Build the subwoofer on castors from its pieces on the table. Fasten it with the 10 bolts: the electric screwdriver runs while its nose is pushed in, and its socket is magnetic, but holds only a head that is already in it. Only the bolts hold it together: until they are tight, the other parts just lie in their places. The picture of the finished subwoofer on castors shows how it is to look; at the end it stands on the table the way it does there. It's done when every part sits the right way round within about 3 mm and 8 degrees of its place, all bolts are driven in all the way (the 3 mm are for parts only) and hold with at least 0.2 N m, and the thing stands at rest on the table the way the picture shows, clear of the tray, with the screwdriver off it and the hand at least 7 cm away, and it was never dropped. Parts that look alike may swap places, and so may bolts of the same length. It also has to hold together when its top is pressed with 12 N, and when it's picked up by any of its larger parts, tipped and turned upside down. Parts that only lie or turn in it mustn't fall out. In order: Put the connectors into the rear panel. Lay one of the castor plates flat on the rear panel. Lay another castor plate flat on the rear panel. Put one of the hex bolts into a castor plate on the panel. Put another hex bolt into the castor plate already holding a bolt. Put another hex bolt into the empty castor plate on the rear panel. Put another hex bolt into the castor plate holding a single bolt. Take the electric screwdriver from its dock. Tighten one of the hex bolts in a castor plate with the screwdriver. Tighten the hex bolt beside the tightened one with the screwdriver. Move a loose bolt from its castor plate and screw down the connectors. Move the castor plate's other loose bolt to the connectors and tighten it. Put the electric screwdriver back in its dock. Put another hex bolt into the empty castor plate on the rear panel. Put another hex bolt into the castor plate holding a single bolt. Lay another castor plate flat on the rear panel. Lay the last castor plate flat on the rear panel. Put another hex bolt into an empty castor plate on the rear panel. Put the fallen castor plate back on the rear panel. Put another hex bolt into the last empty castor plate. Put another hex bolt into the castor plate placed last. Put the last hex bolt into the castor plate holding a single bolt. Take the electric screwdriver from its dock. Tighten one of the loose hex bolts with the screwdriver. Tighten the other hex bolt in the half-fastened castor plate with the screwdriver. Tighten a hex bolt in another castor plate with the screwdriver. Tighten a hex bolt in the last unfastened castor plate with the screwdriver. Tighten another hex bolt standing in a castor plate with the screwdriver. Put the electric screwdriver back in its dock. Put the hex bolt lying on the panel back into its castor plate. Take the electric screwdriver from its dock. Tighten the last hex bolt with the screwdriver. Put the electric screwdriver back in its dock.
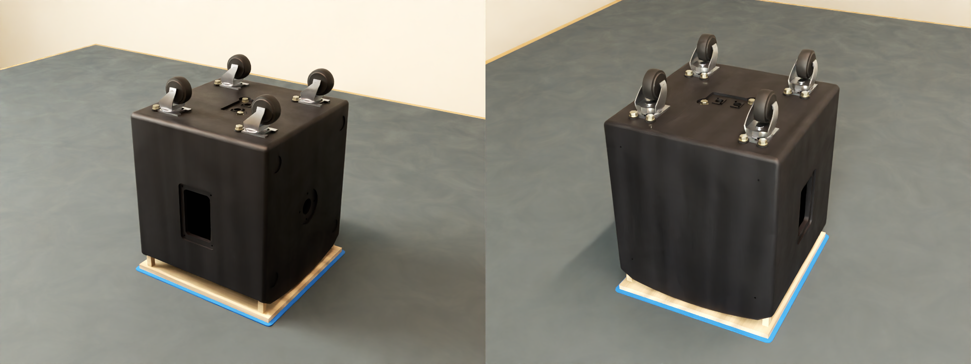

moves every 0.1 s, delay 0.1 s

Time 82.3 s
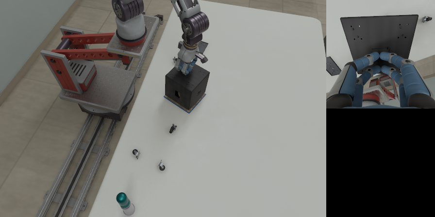C558 R523704432492600505437499422005t518488645i518509645m482510645r482490645e479585488

hold
hold
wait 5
R499501499
R499502500
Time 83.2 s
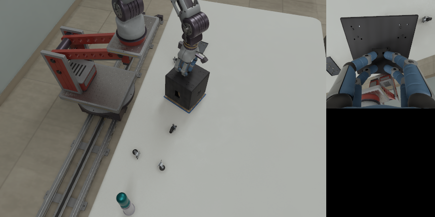C558 R523704432493600505437499422015t518484647i518516646m482515646r482485646e479585488

hold
hold
R501500500
hold
R501500499
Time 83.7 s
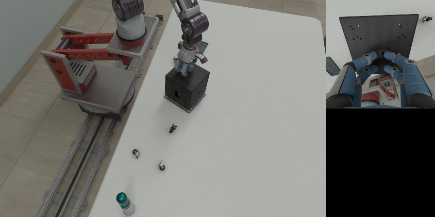C558 R523704432493600505437499422015t518484647i518516646m482515646r482485646e480585487

R501500499
R501501499
R501501500
R501501499
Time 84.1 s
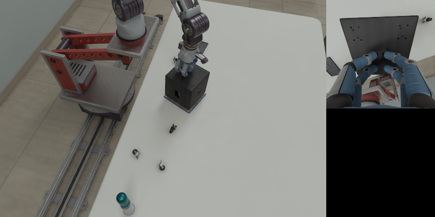C558 R523704432493600505437499422015t518484647i518516646m482515646r482485646e480585487

R502501499
hold
R501500499
hold
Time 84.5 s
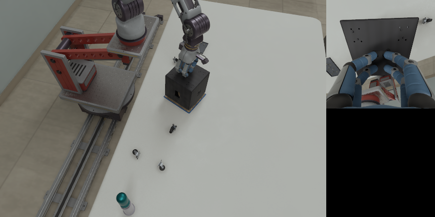C558 R524704432493600505437499422015t518485646i518516646m482515646r482485646e480585487

R499501499
hold
hold
R500501501
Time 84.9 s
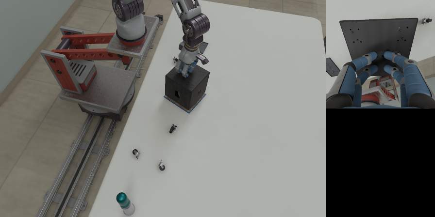C558 R524704431493600505437499422015t518484647i518515646m482515646r482485646e480585486

hold
hold
R500501500
hold
hold
hold
hold
hold
hold
Ri500500501
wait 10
Ri500501500
hold
hold
hold
hold
hold
hold
Rt500499500
Rt500499501
hold
hold
hold
hold
hold
R500501500500500500500
Rt500498500
hold
hold
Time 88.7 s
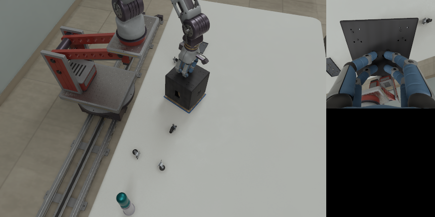C558 R524704431493600505437500422015t518485647i518516647m482515646r482485646e480585487

hold
hold
hold
hold
hold
hold
hold
hold
Rt500500501
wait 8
Rt500499500
hold
R500501500
R500500500
R500499501
R499498501
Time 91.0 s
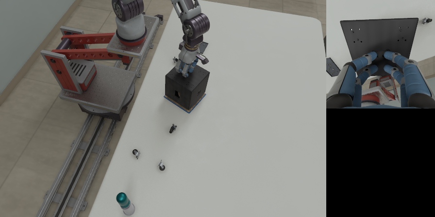C558 R524704432493600505437500422016t518484647i518516647m482515646r482485646e480585487

R498499501
R498499502t500501500
R498500502
hold
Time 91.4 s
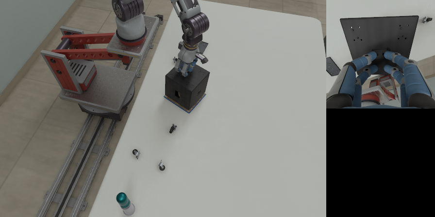C558 R523704432493600505437499422016t518484647i518516647m482515646r482485646e480585487

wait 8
R500500500500501500500
hold
hold
R500501500
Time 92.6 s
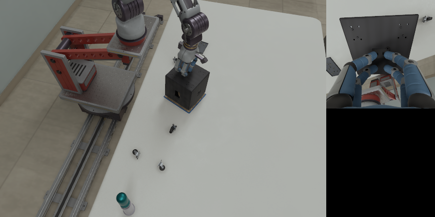C558 R523704432493600505437499423015t518485647i518516647m482515646r482485646e479585487

hold
hold
R500500500
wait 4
Rt500502500i500499500m500499500r500501500
Rt500506500i500495500m500496500r500504500
hold
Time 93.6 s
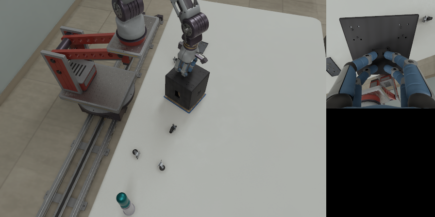C558 R523704432493600505437499423014t518486647i518516647m482515646r482485646e480585487

Rt500506500i500495500m500496500r500505500
Rt500501499i500499499m500496500r500505500
Rm500496500r500505500
Ri500499499m500496500r500505500
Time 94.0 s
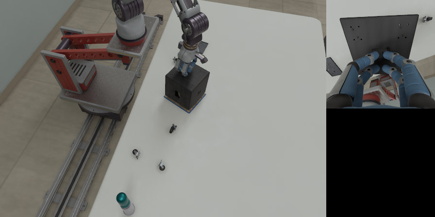C558 R523704432493600505437499423009t518489647i518514647m482510646r482490647e479585487

Rm500495500r500505500
Rm500499500r500501500
Rt500505498i500494497m500495497r500505497
Rt500506498i500492497m500494496r500507496
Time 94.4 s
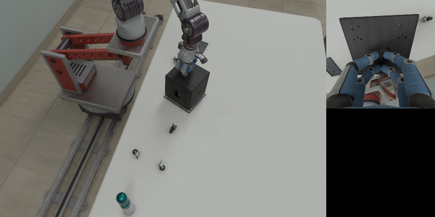C558 R523704432493600505437499423009t518489647i518514647m482508647r482493647e480585487

hold
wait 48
R500499500
hold
hold
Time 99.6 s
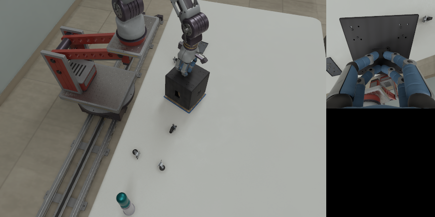C558 R523704432493600505437499423009t518489647i518514647m482507645r482495646e480585487

R501500499
hold
R501500499
R501500499
hold
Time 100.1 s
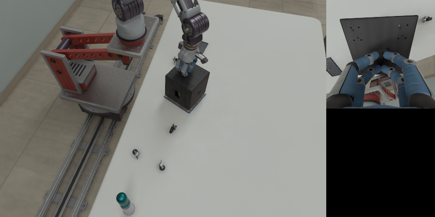C558 R523704432493600505437499423009t518489647i518514647m482507645r482495646e480585487

hold
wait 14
R500501500
hold
R500501500
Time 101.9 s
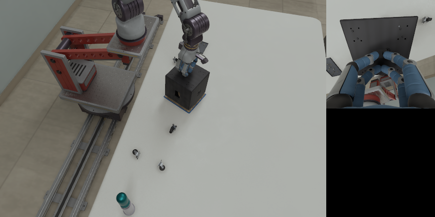C558 R524704432493600505437499423009t518489647i518514647m482507645r482495646e480585487

R500501500
hold
hold
hold
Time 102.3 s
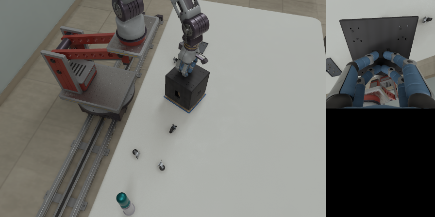C558 R524704432493600505437499423009t518489647i518514647m482507645r482495646e480585487

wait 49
Rt500505498m500495498r500504498
Rt500501498i500496498m500500499r500499499
Rt500497500i500500499m500506501r500493501
Rt500496500i500502500m500508501r500491501
Rt500496500r500492501
hold
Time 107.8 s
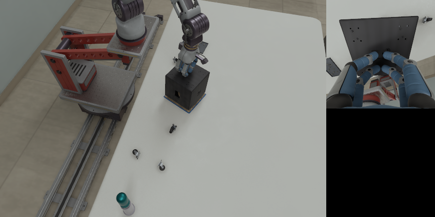C558 R524704432493600505437499423011t518487646i518514646m482511646r482490646e480585487

Rt500499500m500502500
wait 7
R500501500
hold
hold
hold
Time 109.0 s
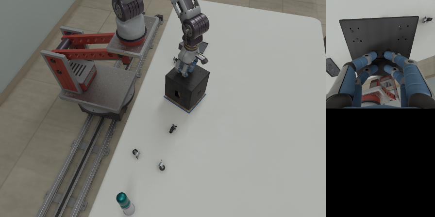C558 R524705432493600505437499423015t518484646i518516646m482515646r482485647e480585487

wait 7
R500499500
R500497500
R500493500t500497500i500503500m500504500r500496500
R501488500t500493500i500507500m500507500r500493500
R501485500t500490500i500510500m500510500r500490500
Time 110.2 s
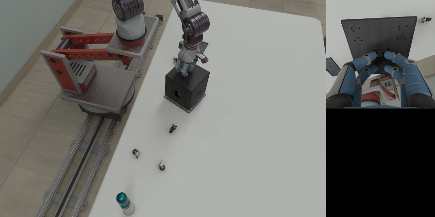C558 R524703432493600505437499423018t518483647i518517647m482517646r482483647e480585487

R500487501t500490500i500510500m500510500r500490500
R499491500t500494500
hold
hold
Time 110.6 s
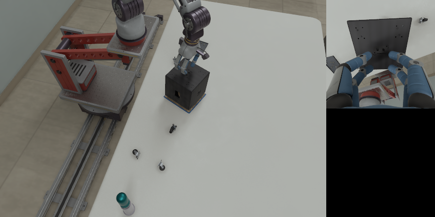C558 R524698432493600505437499423039t518472647i518527647m482527646r482473647e478584490

R500500500
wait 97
R500500499500499500500
R498500497500496500500
R496500493501491499500t500498500i500502500m500502500r500498500
R492499487501485499500t500494500i500506500m500506500r500494500
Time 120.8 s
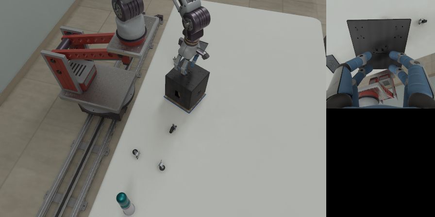C558 R523698431493600505440500420040t518472647i518528647m482528646r482472647e478584489

R488499481501480498500t500491500i500509500m500509500r500491500
R485500476501474498500t500492500i500508500m500508500r500492500
R483501472502469498500
R481501471502467498500i500503500m500503500r500497500
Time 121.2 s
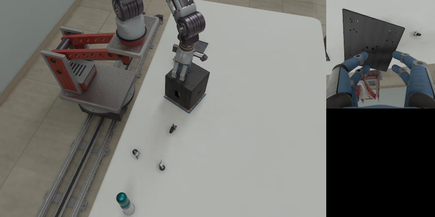C558 R518698423494600505468503405057t518463647i518536647m482536646r482464647e477585486

R480501472502467498500
R481503475501468498500
R482505476501469498500
R480507475501469498500
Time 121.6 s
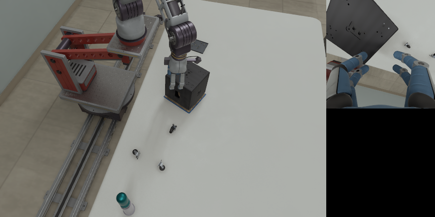C558 R510698411494600505515506401060t518462647i518538647m482538646r482462647e475587480

R479508473501467498500
R477508472501466498500
R476508472501466499500
R475508471501467499500
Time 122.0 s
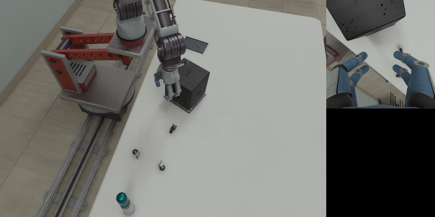C558 R501702400495600505558507419060t518462647i518538647m482538646r482462647e473590472

R476508471501467498500
R477509472501468498500
R478510473501469499500
R478511472501469499500
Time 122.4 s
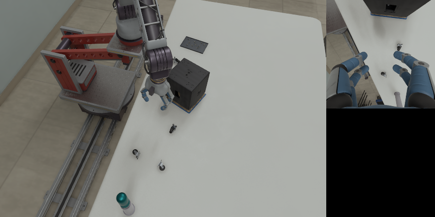C558 R491705388495600504589506455060t518462647i518538647m482538646r482462647e471594464

R476512470501467499500
R476515470500466499500
R478519471500467499500
R479522475501468499500
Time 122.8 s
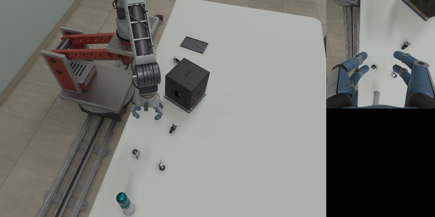C558 R482711376495600504600505500060t518462647i518538647m482538646r482462647e468600454

R479524477501469499500
R479527477501468499500
R480529475501467499500
R482530474501467499500
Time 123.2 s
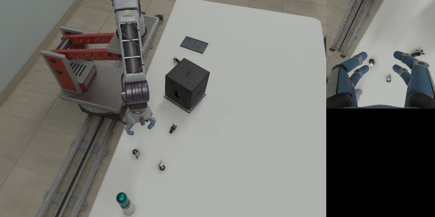C558 R473721365495600504589503545060t518462647i518538647m482538646r482462647e465609444

R483528475500468499500
R486524478500471499500
R488519482500476499500
R491513487500483499500
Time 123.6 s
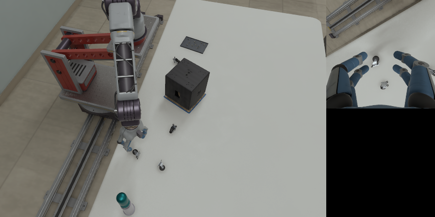C558 R467732355495600503562501579060t518462647i518538647m482538646r482462647e462620435

R494509492500489500500
hold
R499502499
hold
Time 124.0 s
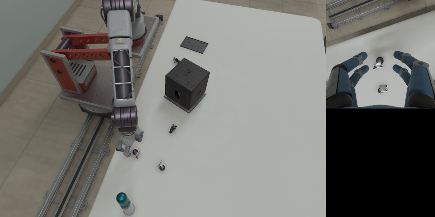C558 R465736352495600503550500586060t518462647i518538647m482538646r482462647e461625431

hold
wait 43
R500504499500497500500t500503500i500497500m500497500r500503500
R499515497500491500500t500506500i500494500m500494500r500506500
R498523496500487499500t500509500i500490500m500491500r500510500
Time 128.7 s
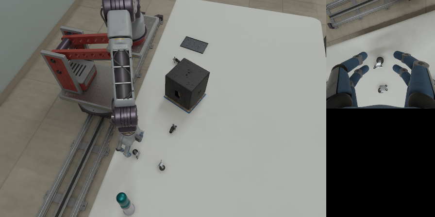C558 R465736352495600502549501587059t518463647i518538647m482538646r482462647e461625431

R498524497500490499500t500511500i500489500m500489500r500511500
R499519498500495500500t500505499i500493499m500493499r500507499
R500513499t500513496i500481495m500481495r500519495
R500507499500499500500t500521493i500470489m500470489r500530489
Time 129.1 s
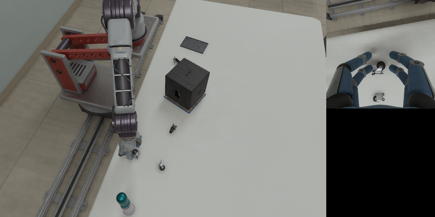C558 R464745351495600502537500593037t518474647i518527646m482527646r482473647e460630428

R499503500t500522492i500470487m500470488r500530487
Rt500493503i500511504m500507503r500493503
R500501500t500485506i500521508m500509504r500490504
Rm500510504r500489504
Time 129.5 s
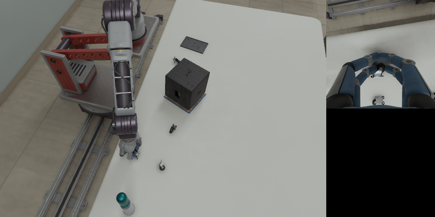C558 R464747351495600502536500593000t518490641i518504639m482518644r482483644e460631427

Rm500506502r500493502
Rm500501500r500499500
Rt500501500i500501500m500498499r500502499
Rt500504500i500496500m500494499r500506499
Rt500505500r500506500
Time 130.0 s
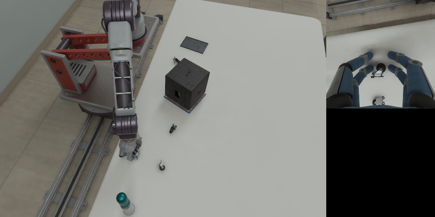C558 R464747350495600502536500593032t518476647i518524646m482525647r482474647e460632427

Rt500505500m500495500r500505500
Rt500505500i500496500m500495500r500505500
Rt500505500i500496500m500495500r500506500
Rt500505500i500496500m500499500r500506500
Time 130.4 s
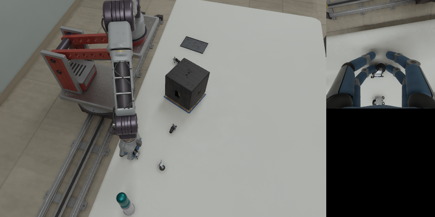C558 R464747350495600502536500593022t518482647i518520646m482520647r482480647e460632427

Rt500505500i500496501r500500499
Rt500505500i500496500r500500499
Rt500505500i500495500m500499499
Rt500505500i500494500
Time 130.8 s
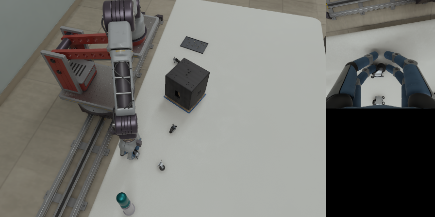C558 R464747350495600502536500593011t518489647i518515647m482520647r482481647e460632427

Rt500505500i500495500
Rt500504500i500495500
Rt500503500i500494500
hold
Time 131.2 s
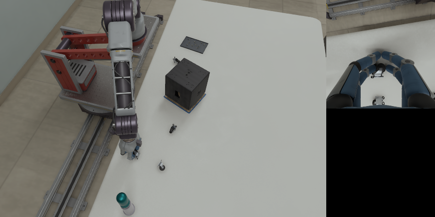C558 R464747350495600502536500593000t518494647i518509647m482520647r482481647e460632427

Rt500503498i500495497m500495498r500506498
Rt500504498
Rt500505498i500495497m500494499r500507498
hold
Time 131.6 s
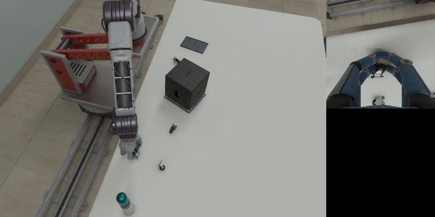C558 R464747350495600502536500593000t518495647i518508646m482519646r482482646e460632427

hold
hold
hold
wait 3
R500499500500499501500
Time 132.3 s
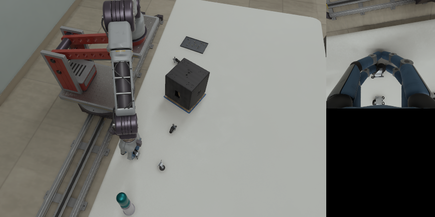C558 R464747350495600502536500593000t518496647i518508647m482519647r482482646e460632427

R500496500501498503500
R500493500502496507500
R501490500503493511500
R503490499504489515500
